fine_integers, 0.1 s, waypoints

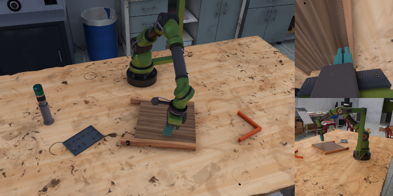R 483 -34 71, -11 -19 -97, 92 -40 -3, 6. Camera 1163 -335 857, -74 23 -64, 30 95 0
48343,-3449,7117,25281,16645,-3064,612

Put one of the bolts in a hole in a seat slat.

50971,3164,7552,22662,17146,-5180,0
